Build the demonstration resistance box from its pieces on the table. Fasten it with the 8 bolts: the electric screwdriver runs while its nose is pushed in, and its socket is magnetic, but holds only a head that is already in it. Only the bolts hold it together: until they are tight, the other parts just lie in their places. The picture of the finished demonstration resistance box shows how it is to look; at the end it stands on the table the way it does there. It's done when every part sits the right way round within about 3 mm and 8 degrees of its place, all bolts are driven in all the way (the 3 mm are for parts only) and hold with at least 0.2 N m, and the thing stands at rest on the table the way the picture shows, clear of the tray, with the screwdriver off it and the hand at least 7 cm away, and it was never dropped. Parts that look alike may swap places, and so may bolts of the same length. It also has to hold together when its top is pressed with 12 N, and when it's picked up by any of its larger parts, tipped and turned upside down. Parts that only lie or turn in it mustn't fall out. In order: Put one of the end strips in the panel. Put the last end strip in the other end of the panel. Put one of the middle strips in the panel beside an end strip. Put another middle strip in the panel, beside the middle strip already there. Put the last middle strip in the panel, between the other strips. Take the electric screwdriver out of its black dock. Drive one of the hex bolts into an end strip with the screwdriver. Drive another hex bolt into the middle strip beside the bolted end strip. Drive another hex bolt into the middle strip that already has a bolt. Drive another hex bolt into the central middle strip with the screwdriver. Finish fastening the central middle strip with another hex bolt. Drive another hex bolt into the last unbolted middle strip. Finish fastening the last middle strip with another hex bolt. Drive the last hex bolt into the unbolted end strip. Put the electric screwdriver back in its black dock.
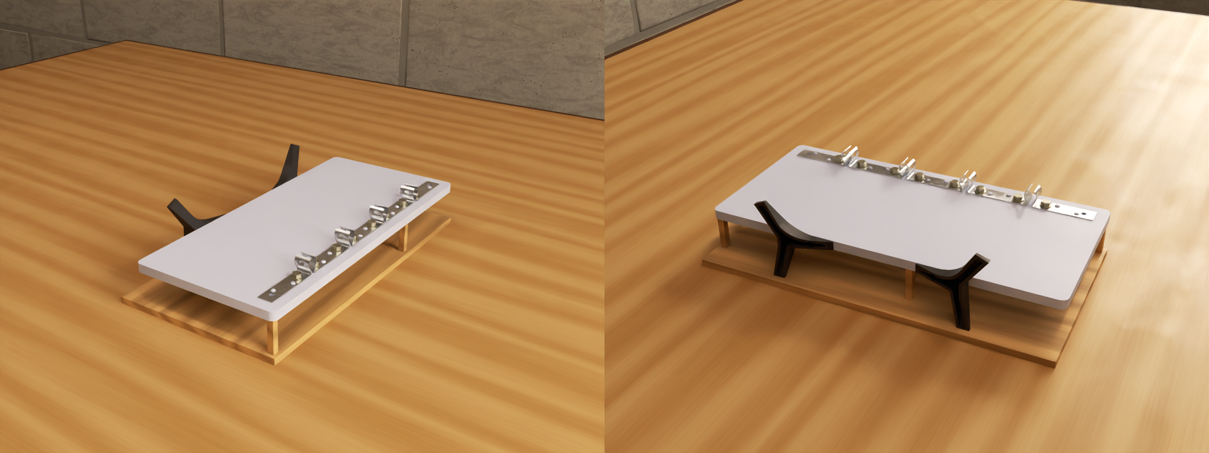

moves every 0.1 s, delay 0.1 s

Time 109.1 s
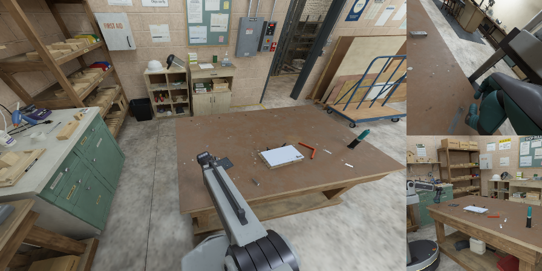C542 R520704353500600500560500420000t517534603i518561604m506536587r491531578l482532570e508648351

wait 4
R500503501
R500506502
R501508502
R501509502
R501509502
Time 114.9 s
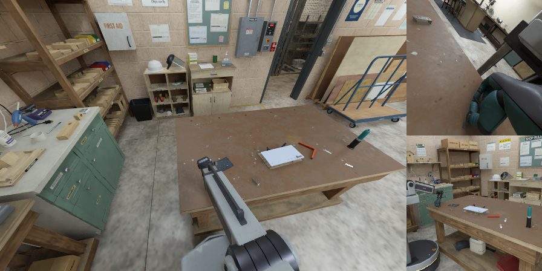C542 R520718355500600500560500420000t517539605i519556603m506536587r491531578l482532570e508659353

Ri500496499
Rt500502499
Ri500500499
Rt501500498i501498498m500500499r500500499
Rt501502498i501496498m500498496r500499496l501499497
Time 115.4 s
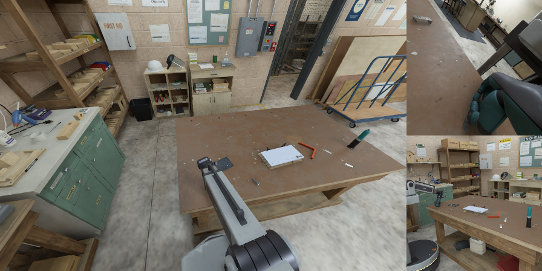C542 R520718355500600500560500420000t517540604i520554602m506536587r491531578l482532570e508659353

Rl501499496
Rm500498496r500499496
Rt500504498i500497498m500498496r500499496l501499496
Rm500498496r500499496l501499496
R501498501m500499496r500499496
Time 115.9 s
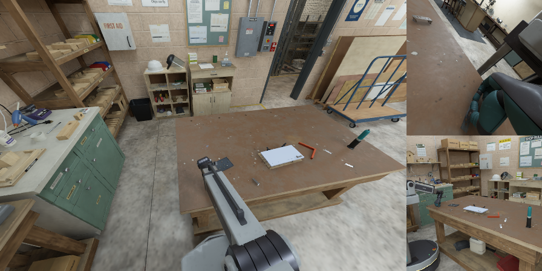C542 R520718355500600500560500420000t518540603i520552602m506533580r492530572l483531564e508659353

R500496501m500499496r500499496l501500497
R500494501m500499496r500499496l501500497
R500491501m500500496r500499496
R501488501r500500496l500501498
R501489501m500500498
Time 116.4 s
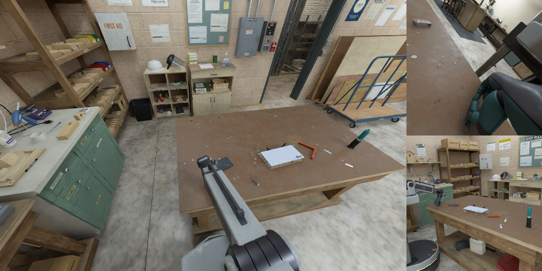C542 R520713355500600500560500420000t517540603i520552602m507532574r492529567l483531559e508655353

R500491500m500500498
R500493501r500501498
R501496501
R501498501t501503499
Rr500500498
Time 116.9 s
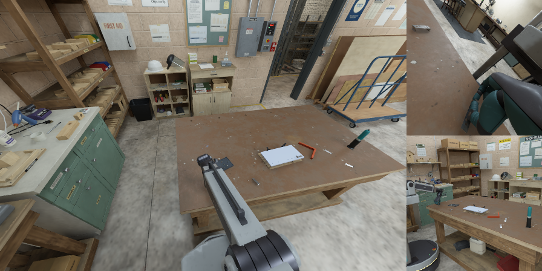C542 R520711355500600500560500420000t518540603i520552602m507532573r492530566l483531558e508653352

hold
hold
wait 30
Rt500503499
hold
hold
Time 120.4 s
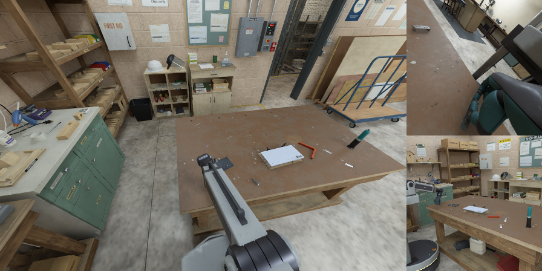C542 R520711355500600500560500420000t518540604i520552602m507532573r492529565l483531558e508653352

hold
hold
Rt500503498
hold
hold
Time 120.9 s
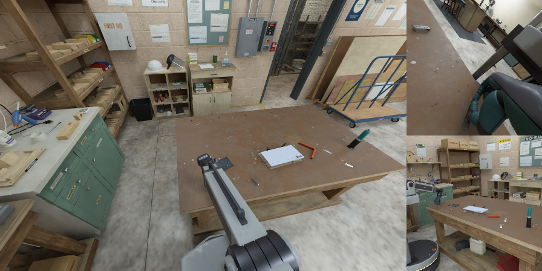C542 R520711355500600500560500420000t517540604i520552602m507532573r492529565l483531558e508653352

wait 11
R501499501
R502496503
R504492507501499501500
R509489514502496502500
R515487522503494504500
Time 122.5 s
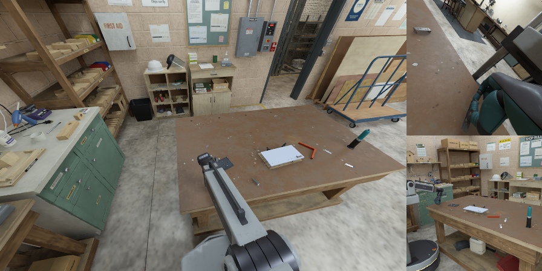C542 R521708357499600500561501421000t517540603i520552602m507532573r492529565l483531558e510650354

R521487531503492505500
R527489537504489505500
R532491537505488505500
R536492534506487504500
R538492532506486503500i501497498
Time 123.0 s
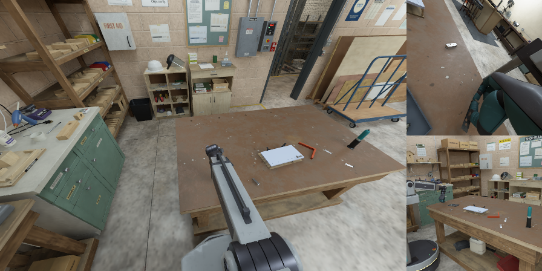C542 R536702375488599507575514436000t517540603i520552602m507532573r492529565l483531558e523643363

R540493530506485502500
R542494529505485501500
R542495528504486500500
R543496527504486499500t501503499
R545497524504485498500
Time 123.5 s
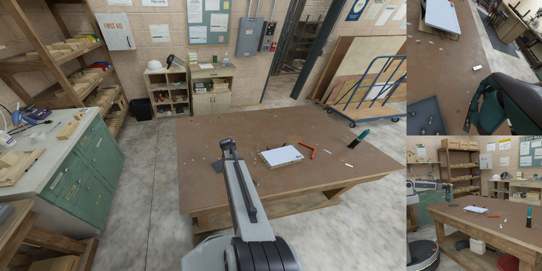C542 R558698391482598510589520459000t517540603i521552602m507532573r492529565l483531558e540640369

R546497522503485497500
R547498520502486496500
R547499519502486495500
R547500517502486494500
R548500514501486494500
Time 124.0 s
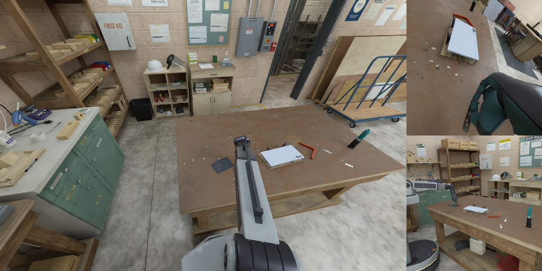C542 R583697401486599509598515485000t518540604i521552602m507532573r492529565l483531558e558640373

R549500512500486493500
R550501510499486492500
R550502508498487492500
R549503506498487492500
R549503504498487492500
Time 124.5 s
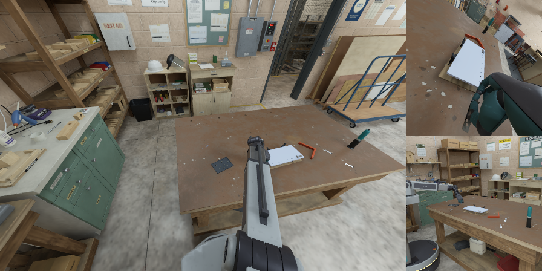C542 R610698406496600503599503510000t518540604i521552602m507532573r492529565l483531558e576643375

R549504501497487491500
R548504500497488491500
R542505499497490491500
R534505499497492493500
R523505499498494495500
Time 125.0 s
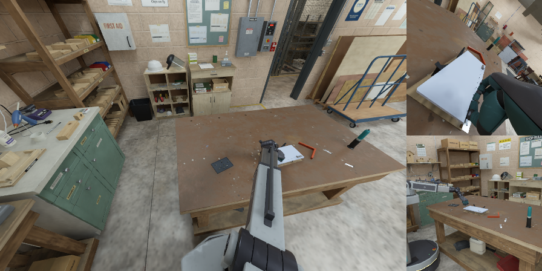C542 R634700406510600498595491530000t518540604i521552602m507532573r492529565l483531558e593647373

R513503500499497496500
R505501500
R501501501
hold
hold
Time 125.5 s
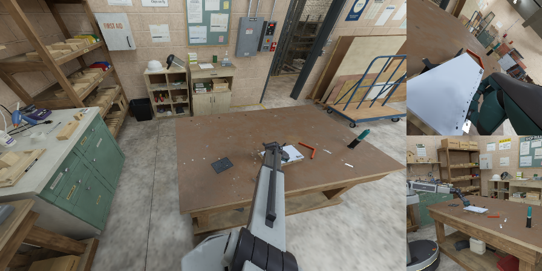C542 R638701405513599498594488532000t518540604i521552602m507532573r492529565l483531558e595649373

hold
hold
hold
hold
hold
hold
hold
hold
hold
hold
hold
hold
hold
hold
hold
Rt501504498
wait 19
R499501500499504499500
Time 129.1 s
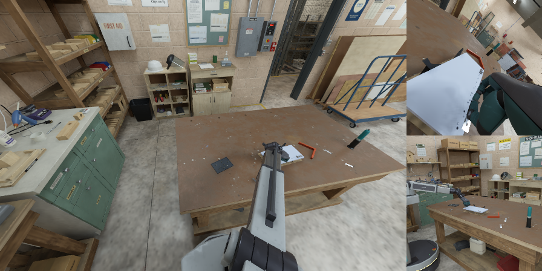C542 R638701405513599498594488532000t518540604i521552602m507532573r492529565l483531558e595649373

R499503501498507498500t502503498
R499507501498507498500
R499509500499505499500
R499510500
R499509501
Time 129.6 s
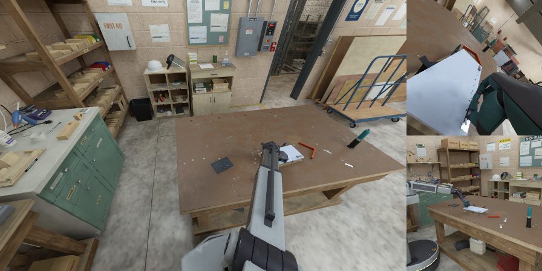C542 R637704405515599494596487524000t519540603i521552602m507532573r492529565l483531558e593652376

R499506501
R500504501t500503498
R500503501
R500502500
R500501500t501503499
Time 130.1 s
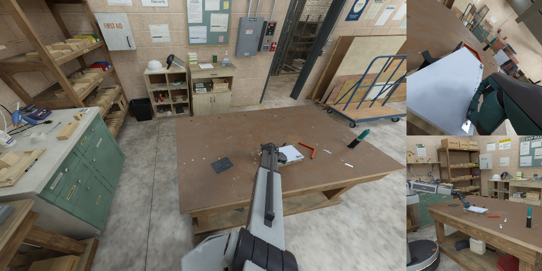C542 R637707405515599494596487523000t519541603i521552602m507532573r492529565l483531558e593654376

R501501501
hold
R499501501
hold
hold
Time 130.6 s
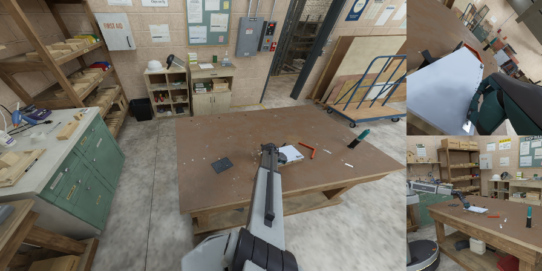C542 R637707405515599494596487524000t519541603i521552602m507532573r492529565l483531558e593654376

R499501500
hold
R500501500t500502500
R501501500
hold
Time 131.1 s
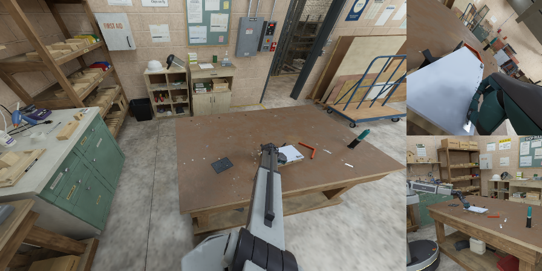C542 R637707405515599494596487524000t518541603i520553602m507532573r492529565l483531558e593655376

R501501501i500496497
hold
R500501502
hold
R499501501
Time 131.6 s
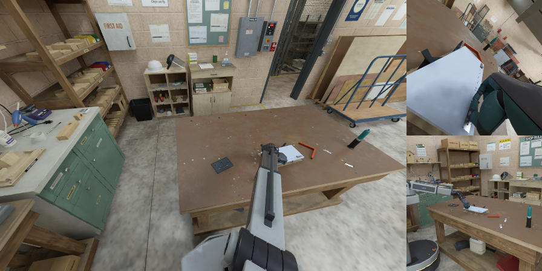C542 R638707405515599494596487524000t518541603i520553602m507532573r492529565l483531558e593655377

hold
hold
R500502500
hold
hold
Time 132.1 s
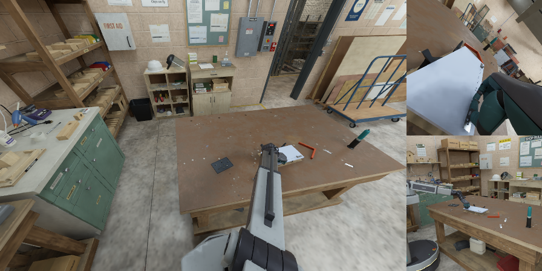C542 R637707405515599494596487524000t518541603i520553602m507532573r492529565l483531558e593655376

R501502500
hold
R501502501
hold
R500502501
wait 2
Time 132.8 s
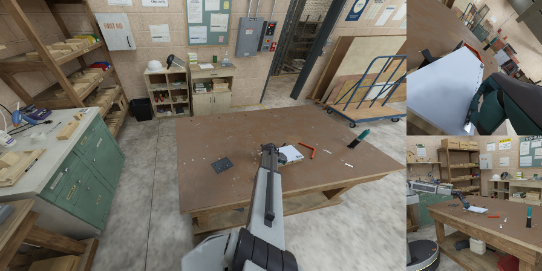C542 R638707405515599494596487524000t518540603i520553603m507532573r492529566l483531558e594655376

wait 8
Rt500501500i500498498r500500499
Rt500499500i500501500r500500501l501500500
Rr499500500l500500499
Rr500500499l499500500
Rt500498501i500501500r500500499l500500501
Rt500497500l500500501
Rt500494501i499504501
Rt500494502
Rt501493503
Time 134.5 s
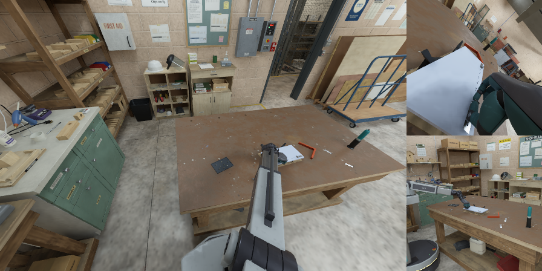C542 R638707405515599494596487524000t517538602i519557603m507532573r492529565l483531558e594654377

hold
R499503501m500500501r500500501
Rm500500502l500500501
hold
R499501501r500500501
R499499501
R499496501
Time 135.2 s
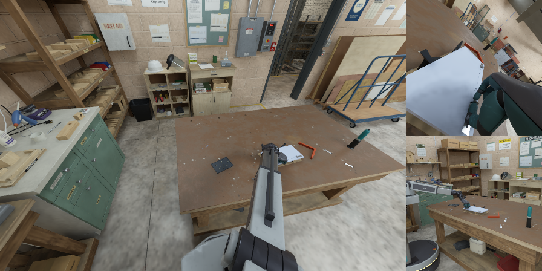C542 R638707405514599494596487524000t517535603i519558604m507532574r492529567l482531559e594654377

R499492500
R500488497t501500500i500501500m500501501r500500501l500500502
R501486495t500503499i500502500m500502506r500501506l500500506
R501486494t499504499m500503509r499501508l500501508
R501489494m500503508r499501508l500501508
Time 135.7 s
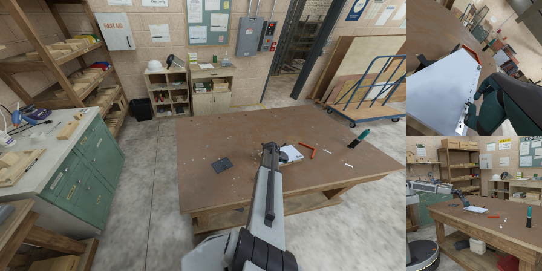C542 R638701404515599494596487524000t519534604i519559604m507534578r492530570l482531563e593649374

R501493495m500502506r500501505
R501496498m500501504r500501503
Rl500500502
hold
hold
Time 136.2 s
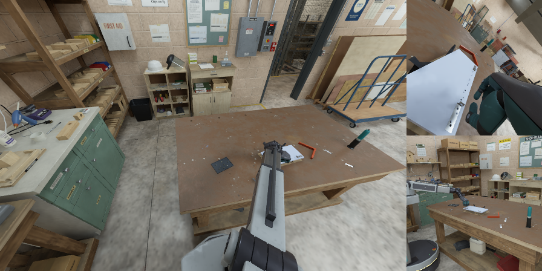C542 R638699402515599494596487524000t517536603i519560604m507536586r491531578l482532570e594647373

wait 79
R499499500
R500496500
R500492501
R500488501
R499486500
R500488500
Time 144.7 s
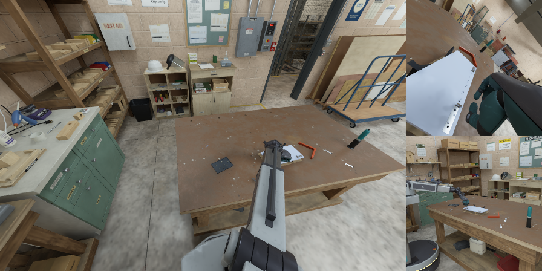C542 R638694402515599494596487524000t517536603i519560604m507536586r491531578l482532570e593643373

R500491501
R500495501
hold
hold
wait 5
B498504500
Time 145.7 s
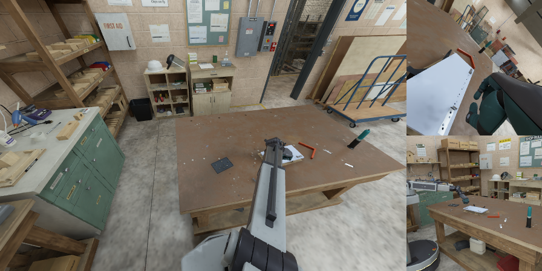C542 R638691402515599494596487524000t517536603i519560604m507536586r491531578l482532570e593641373

B491513500
B484524500
B479532500
B478533500
B481529500
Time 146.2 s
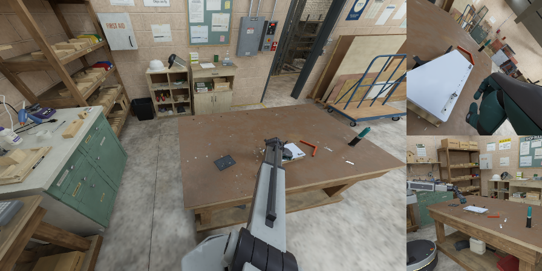C542 R631690395515599494597487522000t517536603i519560604m507536586r491531578l482532570e586640367

B487520500
hold
hold
hold
hold
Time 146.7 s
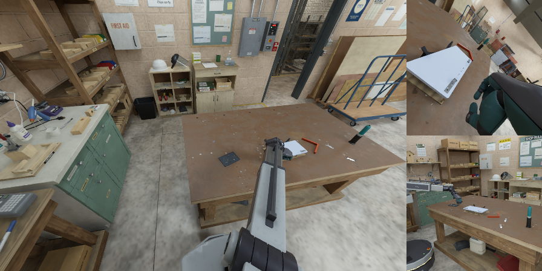C542 R637692405515599494596487523000t517536603i519560604m507536586r491531578l482532570e591642376

hold
hold
hold
hold
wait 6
R498500499
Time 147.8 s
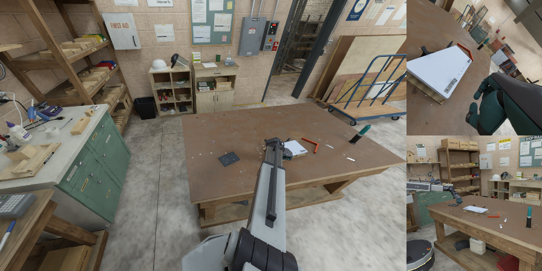C542 R636692404515599494596487523000t517536603i519560604m507536586r491531578l482532570e591642375

R494502497500502501500
R488503492501504502500t500498501i499502501
R480505486502505503500
R473507480502507504500t500498500
R467508475502510505500t500499500
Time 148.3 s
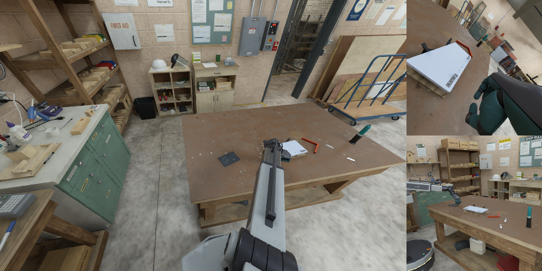C542 R628694398511599496598490515000t517535604i518562605m507536586r491531578l482532570e584643370

R465509472502511505500
R465509470502511505500
R468509471502510505500
R473507474501509504500
R479505481501507503500
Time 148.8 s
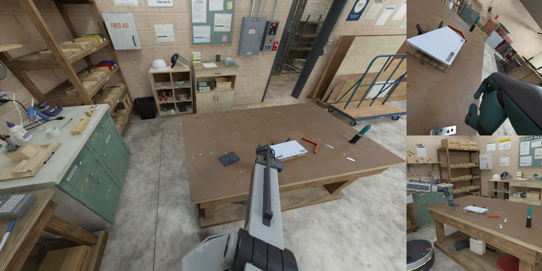C542 R610699383502600499600498496000t517534604i518562605m507536586r491531578l482532570e572644358

R486504488500505502500
R493503494
R497502498499501501500
hold
R500500501
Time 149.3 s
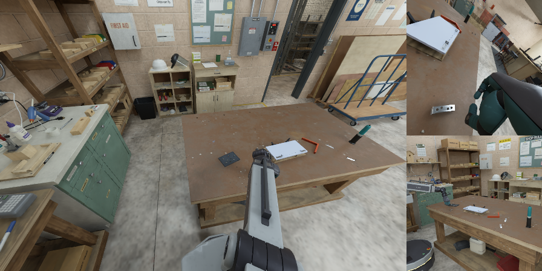C542 R606700379500600499600500491000t517534604i518562605m507536586r491531578l482532570e569645355

hold
hold
hold
hold
hold
R500500501
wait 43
Rt500497503i499504504
Rt500487511i497516513
Rt499471517i497531515
Rt499464514i498535508
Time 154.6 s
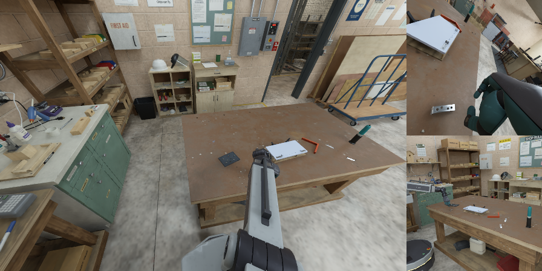C542 R606700379500600499600500491021t517521615i515578618m507536586r491531578l482532570e569644356

Rt499472507i500523502
Rt500482501i501512498
hold
Rt498496500
hold
